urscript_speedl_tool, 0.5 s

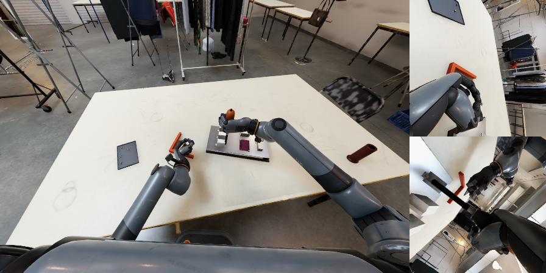R 75 418 465, -47 4 88, -88 3 -47, 0, tips 38 58 105, 24 37 70, 6 36 69, -13 33 63. L -68 508 399, 53 -9 84, 65 -60 -47, 0, tips 17 -40 107, 24 -50 109, 6 -45 66, -13 -42 58. Base. Camera 601, 0 77 64, 100 0 0

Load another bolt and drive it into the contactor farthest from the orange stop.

speedl(in_tool([-0.093, 0.038, 0.009, -0.12, 0.00, 0.00]), a=5) # right
rq_move(255) # right
set_thumb([0.000, 0.000, 0.000]) # right
set_index([0.000, 0.000, 0.000]) # right
set_middle([0.000, 0.000, 0.000]) # right
set_ring([0.000, 0.000, 0.000]) # right
speedl(in_tool([-0.001, 0.000, -0.001, 0.00, 0.00, 0.00]), a=5) # left
rq_move(255) # left
set_thumb([0.000, 0.000, 0.000]) # left
set_index([0.000, 0.000, 0.000]) # left
set_middle([0.000, 0.000, 0.000]) # left
set_ring([0.000, 0.000, 0.000]) # left
set_base([0.000, 0.000, 0.000])
